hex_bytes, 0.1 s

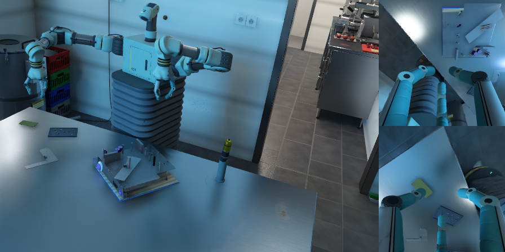R -744 858 1900, 1 100 1, 98 -1 21, 72, tips 0 -44 147, 38 22 147, -38 22 146. L -55 667 1585, 1 100 1, -44 1 -90, 33, tips 0 25 147, 21 -12 147, -21 -12 146. Base. Camera 1025, 5 46 89, 99 -11 0

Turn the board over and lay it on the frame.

7797828E17FB7FD8B97E0800800800800800800800800800800800800800800800C4E800800800800800800800800800800800800
